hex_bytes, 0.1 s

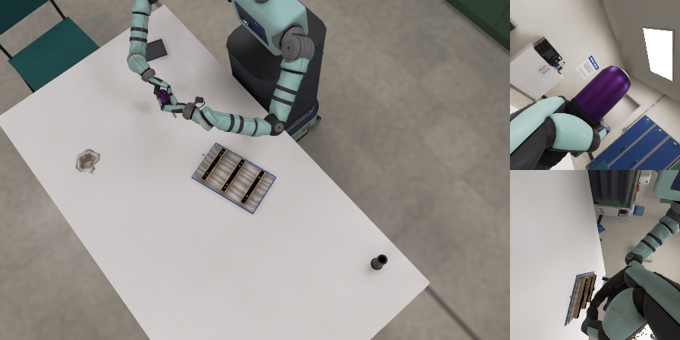R -474 1786 977, 2 63 -78, 100 -5 -2, 0, tips 15 33 90, 16 45 91, 6 36 58. L -417 1501 870, -51 -19 84, 85 3 52, 0, tips 30 -53 87, 16 -28 65, 5 -26 63. Base. Camera 1909, -4 94 34, 100 5 0

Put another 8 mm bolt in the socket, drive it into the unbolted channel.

75685E8757C977D7CFFFF8008008008008008008008008008077E980781880380EFFF800800800800800800800800800800800800
